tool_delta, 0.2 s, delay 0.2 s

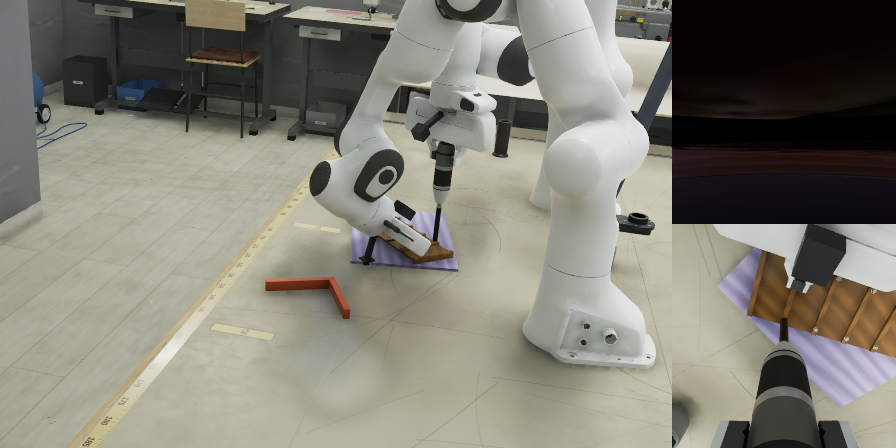R 257 488 1629, 0 100 1, -73 0 69, 37. L 204 665 1601, 72 57 40, -49 0 87, 0. Camera 701, 3 37 93, 100 -7 0

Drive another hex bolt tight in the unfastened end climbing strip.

R500500504500500500463 L502499502500500500501
